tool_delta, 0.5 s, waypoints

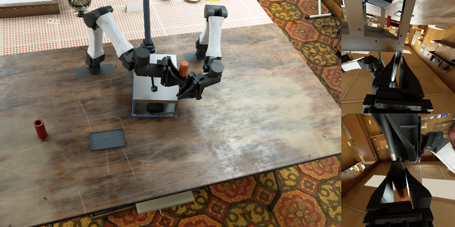R 144 1064 1044, 100 0 -2, 2 2 100, 36. L 147 1169 1043, -90 10 -43, 43 0 -90, 17. Camera 2071, 7 78 63, 100 -9 0

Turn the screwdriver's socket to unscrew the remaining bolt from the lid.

R500500500500500500490 L500499500502500501483
